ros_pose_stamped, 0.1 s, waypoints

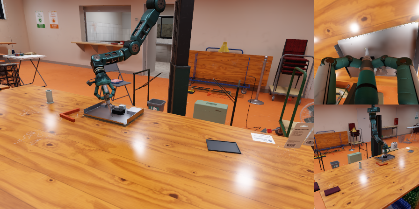R 382 343 117, -23 13 -96, 25 -95 -19, 24, tips 0 -21 135, 19 11 134, -16 9 134. Base. Camera 231 1474 494, -12 -93 -34, -99 11 5
pose: {position: {x: 0.3816, y: 0.3425, z: 0.1169}, orientation: {x: -0.982, y: -0.137, z: 0.105, w: 0.081}}
gripper: {position: 0.0241}
thumb: {thumb_x: 0.0000, thumb_y: -0.0208, thumb_z: 0.1348}
index: {index_x: 0.0186, index_y: 0.0107, index_z: 0.1341}
middle: {middle_x: -0.0162, middle_y: 0.0094, middle_z: 0.1337}
base: {forward: 0.0000, left: 0.0000, turn_left: 0.000}

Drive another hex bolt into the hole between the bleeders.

pose: {position: {x: 0.3822, y: 0.3432, z: 0.1135}, orientation: {x: -0.982, y: -0.137, z: 0.105, w: 0.081}}
gripper: {position: 0.0089}
thumb: {thumb_x: 0.0000, thumb_y: -0.0089, thumb_z: 0.1268}
index: {index_x: 0.0006, index_y: 0.0027, index_z: 0.1211}
middle: {middle_x: -0.0052, middle_y: 0.0014, middle_z: 0.1247}
base: {forward: 0.0000, left: 0.0000, turn_left: 0.001}
